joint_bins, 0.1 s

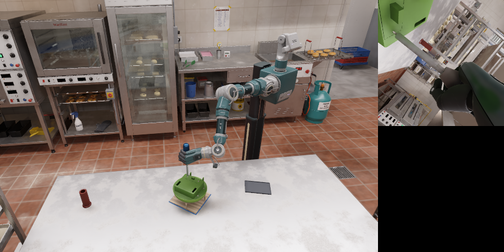R joints -6 101 -56 68 49 -77 43, 53 -828 241, -97 -21 -12, 23 -96 -16, 0, tips 35 63 103, 20 36 69, 6 35 69, -9 31 65, -21 30 63. Torso joints 736. Base. Camera 1004 -1444 1069, -70 51 -50, 60 80 -2

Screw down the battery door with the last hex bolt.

128 127 129 126 127 128 127 0 128 128 128 128 128 128 128 128 128 128 128 128 128 128 128 128 128 128 128
